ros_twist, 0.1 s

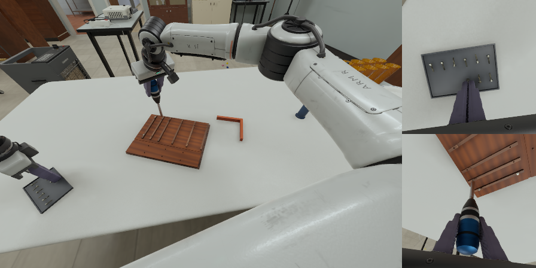R 686 -9 172, 49 18 -85, -34 94 0, 37. L 505 411 15, 0 0 -100, 79 61 0, 1. Base. Head -20 50. Camera 142 -26 492, 60 -22 -77, -34 -94 0

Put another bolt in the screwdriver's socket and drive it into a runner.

right_twist: {linear: {x: -0.003, y: 0.003, z: -0.006}, angular: {x: 0.00, y: 0.00, z: 0.00}}
right_gripper: {position: 0.027}
left_twist: {linear: {x: 0.000, y: 0.000, z: 0.000}, angular: {x: 0.00, y: 0.00, z: 0.00}}
left_gripper: {position: 0.000}
cmd_vel: {linear: {x: 0.000, y: 0.000}, angular: {z: 0.00}}
head: {pan: 0.00, tilt: 0.00}
